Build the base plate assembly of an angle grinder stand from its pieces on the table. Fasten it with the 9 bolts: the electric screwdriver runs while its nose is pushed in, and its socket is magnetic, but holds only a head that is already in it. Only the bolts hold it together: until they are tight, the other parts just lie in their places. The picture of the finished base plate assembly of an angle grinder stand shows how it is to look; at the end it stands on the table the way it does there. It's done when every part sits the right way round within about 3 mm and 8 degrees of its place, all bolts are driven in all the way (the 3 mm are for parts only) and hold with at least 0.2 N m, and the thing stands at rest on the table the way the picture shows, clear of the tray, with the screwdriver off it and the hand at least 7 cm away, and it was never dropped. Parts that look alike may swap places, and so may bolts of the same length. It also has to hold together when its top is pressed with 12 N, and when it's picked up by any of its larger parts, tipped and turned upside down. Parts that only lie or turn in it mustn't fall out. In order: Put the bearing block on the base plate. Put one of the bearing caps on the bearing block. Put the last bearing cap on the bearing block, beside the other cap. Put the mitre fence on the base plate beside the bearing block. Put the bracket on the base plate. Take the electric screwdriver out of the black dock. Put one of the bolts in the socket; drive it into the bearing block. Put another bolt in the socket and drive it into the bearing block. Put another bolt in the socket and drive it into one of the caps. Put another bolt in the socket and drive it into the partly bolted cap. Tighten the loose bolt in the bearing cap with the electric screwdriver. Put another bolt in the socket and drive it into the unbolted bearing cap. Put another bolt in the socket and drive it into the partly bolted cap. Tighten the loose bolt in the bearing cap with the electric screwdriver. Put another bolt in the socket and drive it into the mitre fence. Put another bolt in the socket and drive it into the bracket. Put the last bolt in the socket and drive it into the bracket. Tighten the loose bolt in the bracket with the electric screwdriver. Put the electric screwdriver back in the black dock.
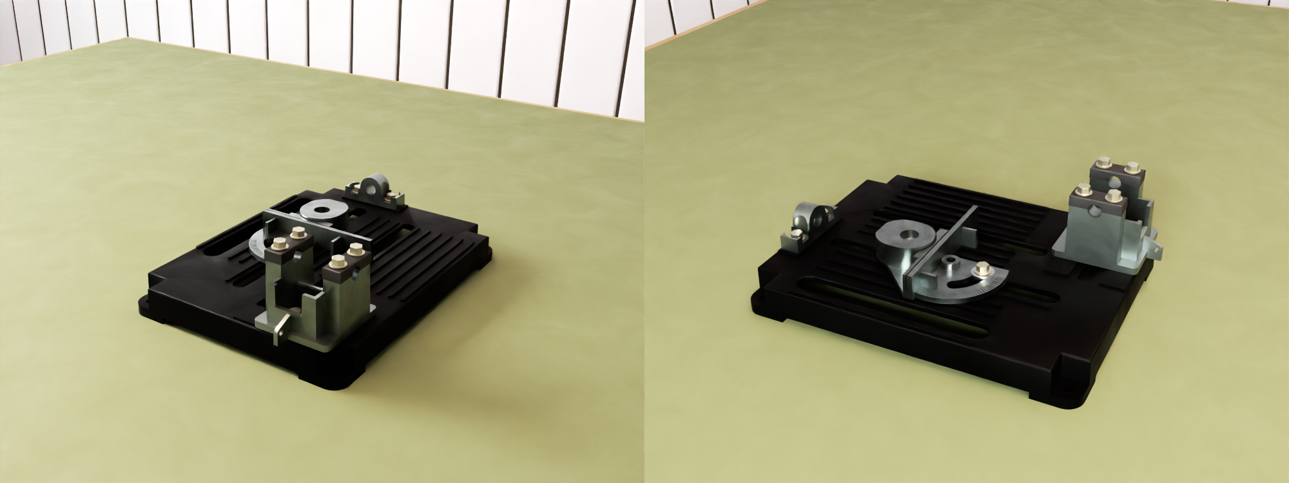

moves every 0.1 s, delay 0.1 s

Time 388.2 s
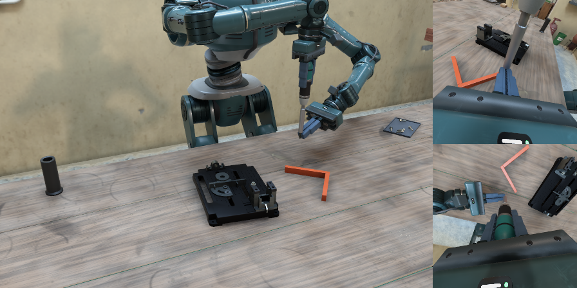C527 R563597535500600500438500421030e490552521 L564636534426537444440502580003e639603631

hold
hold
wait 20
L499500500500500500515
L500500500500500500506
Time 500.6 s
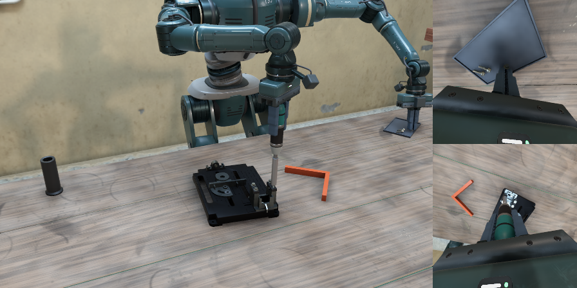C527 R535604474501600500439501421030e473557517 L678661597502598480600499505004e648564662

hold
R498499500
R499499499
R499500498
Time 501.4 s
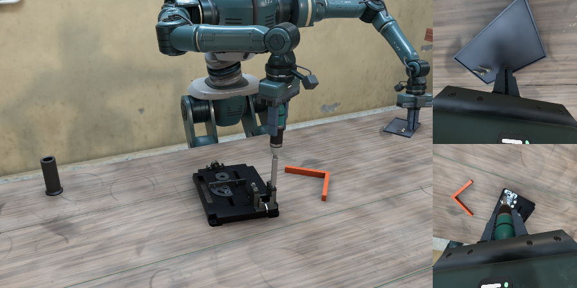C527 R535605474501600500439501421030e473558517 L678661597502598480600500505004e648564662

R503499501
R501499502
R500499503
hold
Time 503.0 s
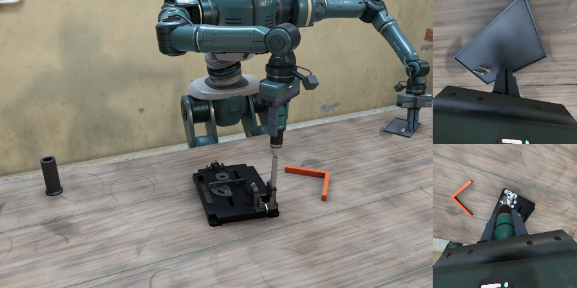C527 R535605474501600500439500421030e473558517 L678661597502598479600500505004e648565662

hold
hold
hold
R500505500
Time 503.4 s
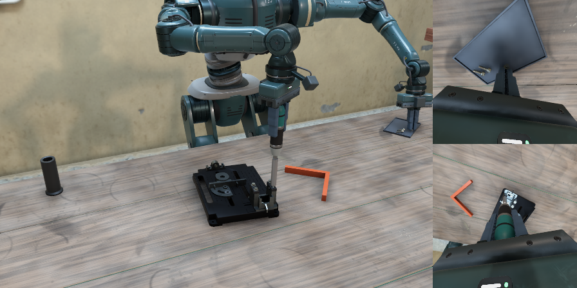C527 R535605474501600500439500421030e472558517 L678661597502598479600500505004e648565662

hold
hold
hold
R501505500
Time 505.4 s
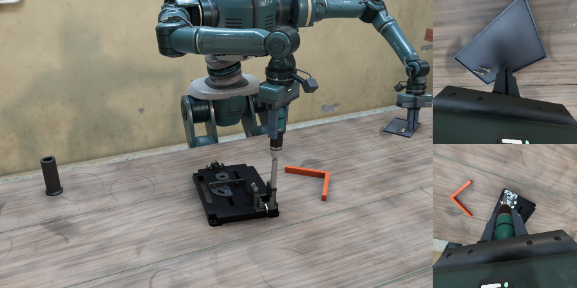C527 R535607474501600500439500421030e472559517 L678661597502598479600500505004e648565662

hold
hold
hold
hold
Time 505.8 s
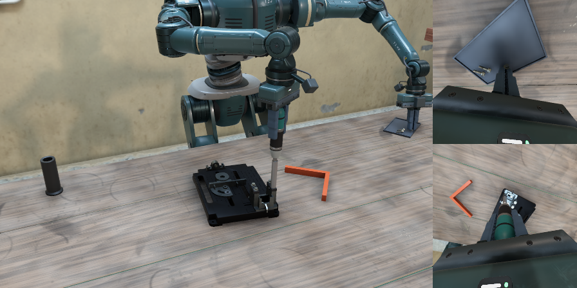C527 R535607474501600500439500421030e472559517 L678661597501598479600500505004e648565662

hold
R500505501
hold
R500506500
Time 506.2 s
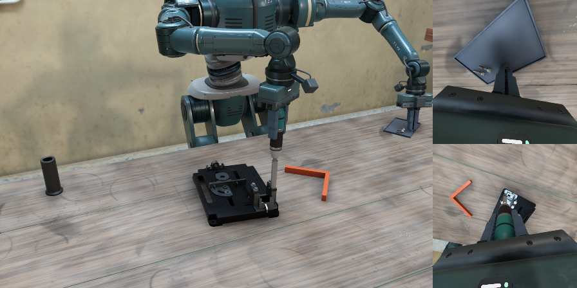C527 R535607474501600499439500421030e472559517 L678661597501598479600500505004e648565662

hold
R500506500
hold
hold
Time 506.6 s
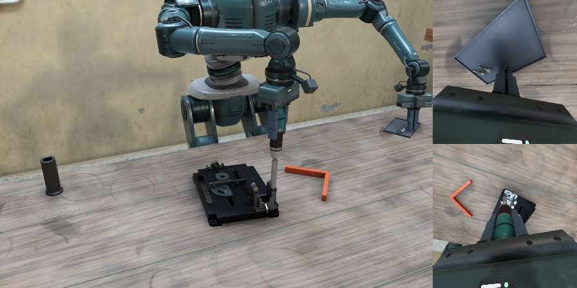C527 R535607474501600499439500421030e472559517 L678660597501598479600500505004e648565662

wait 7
L500499500
L500496500
L499492500
L497492501
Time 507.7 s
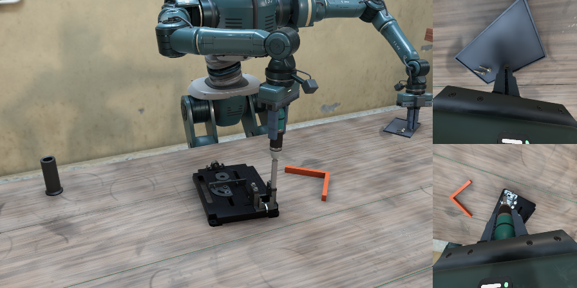C527 R535607474501600499439500421030e472559517 L677659598501598480600500505004e647563662

L496498501
L496505501
L497507501
L499506500
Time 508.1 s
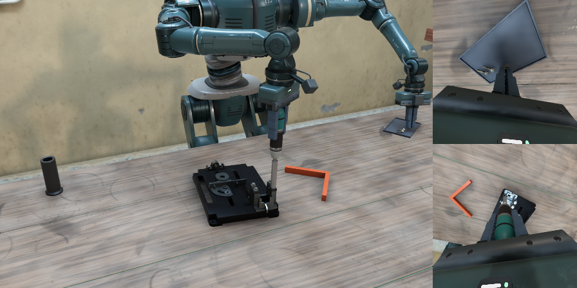C527 R535607474501600499439500421030e472559517 L676659598501598479600500505004e647562663

L500504500
L500502500500500500514
L500501500500500500506
hold
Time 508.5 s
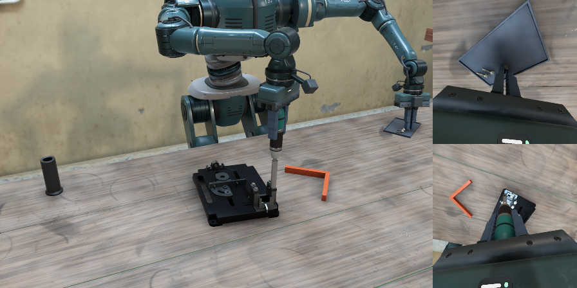C527 R535607474501600499439500421030e472559517 L676660598501598479600500505011e647563662

hold
L500500499501500500500
L500501500506500501500
L501502500511500501500
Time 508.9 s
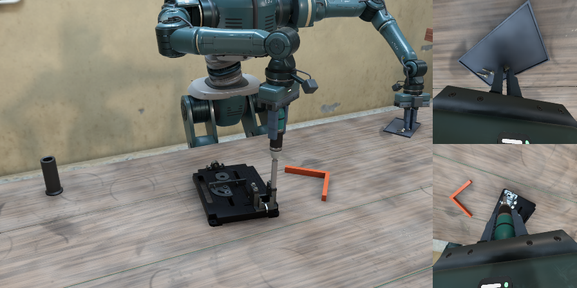C527 R535607474501600499439500421030e472559517 L676661598501598483600500505009e648564662

L501503501514500501500
L500503501514500501500
L500502500509500500500
hold
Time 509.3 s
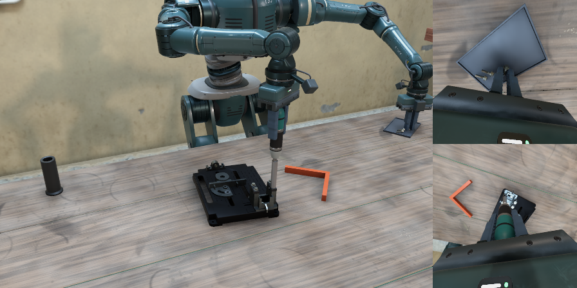C527 R535607474501600499439500421030e472559517 L676661599500600499600500505009e648570658

hold
hold
L500501500500500501491
hold
L500501500500500500500
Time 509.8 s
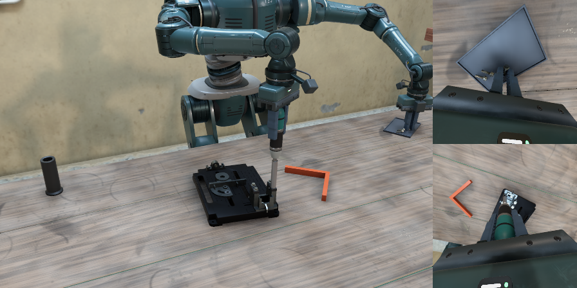C527 R535607474501600499439500421030e472559517 L676661599500600500600500505009e648571657

hold
hold
hold
hold
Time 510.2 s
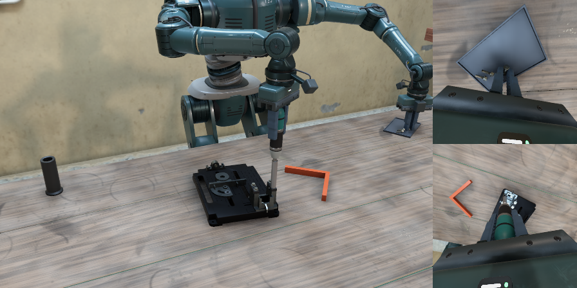C527 R535607474501600499439500421030e472559517 L676661599500600500600500505004e648571657

hold
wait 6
R500503500 L501500499
R500500500 L501498500
R500496500 L500496499
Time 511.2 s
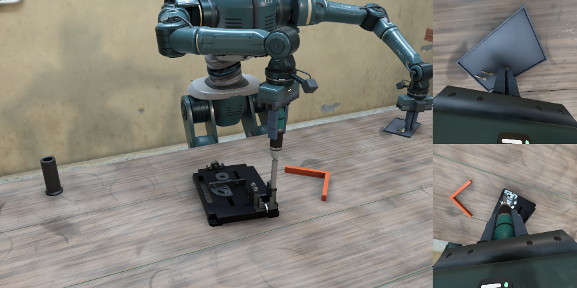C527 R535607474501600500439500421030e472559517 L676661599500600500600500505004e648571657

R500492501 L500493499
R499489505 L500493499
R498488511 L500494500
R497495513
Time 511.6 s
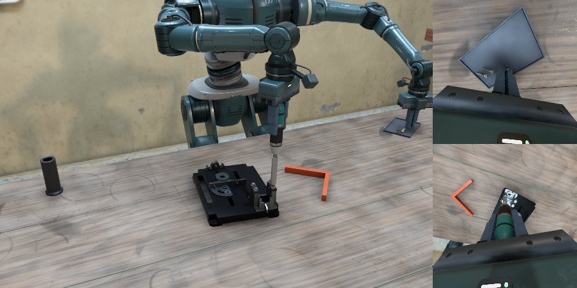C527 R535603476501600500439501421030e471557517 L676659599500600500600500505004e648570658

R498501511 L500499500
R498505507
R499505502
R499504500
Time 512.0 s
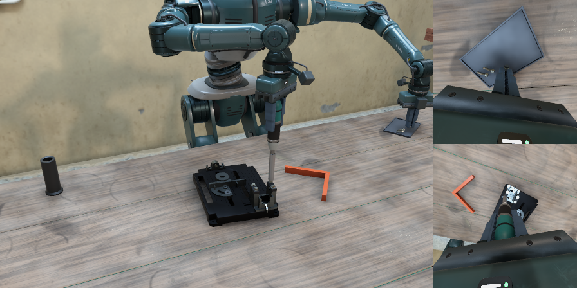C527 R534604479501600500439501421030e468558517 L676658599500600500600500505004e648570658

R500505500
R500505500
hold
hold
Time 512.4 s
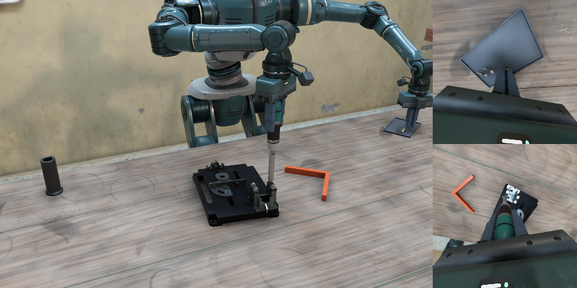C527 R534605479501600500439501421030e468558517 L676658599500600500600500505004e648570658

hold
R500504500
R500504500501500500500
hold
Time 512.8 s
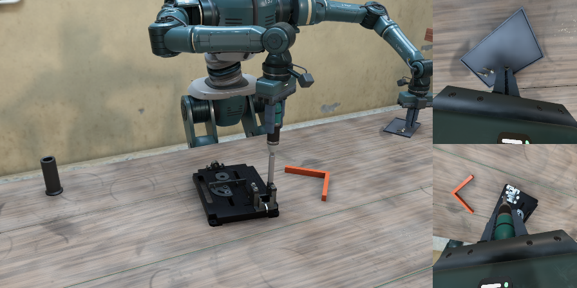C527 R534605479501600500439500421030e468558517 L676658599500600500600500505004e648570658

hold
hold
R500502500
hold
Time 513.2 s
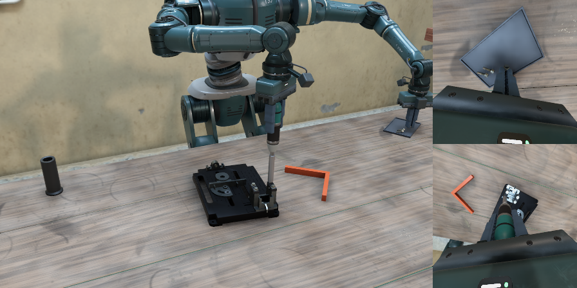C527 R534605479501600500439500421030e468558517 L676658599500600500600500505004e648570658

R500504500
R500505500
hold
R500504501
